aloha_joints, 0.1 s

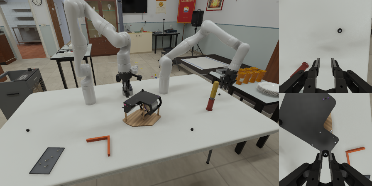R joints 20 21 -23 99 8 60 26, 391 -64 989, 1 4 -100, 95 -31 0, 15. L joints -87 53 -46 77 26 74 54, 310 755 882, 3 -25 -97, 22 94 -24, 30. Camera 1146 -181 1410, -85 22 -49, 25 97 -1
[-1.527, 0.921, -0.805, 1.350, 0.451, 1.294, 0.949, 0.36, 0.356, 0.358, -0.404, 1.722, 0.132, 1.052, 0.456, 0.18]

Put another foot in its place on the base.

[-1.581, 0.879, -0.772, 1.502, 0.570, 1.099, 0.988, 0.36, 0.398, 0.376, -0.386, 1.752, 0.182, 1.036, 0.398, 0.00]
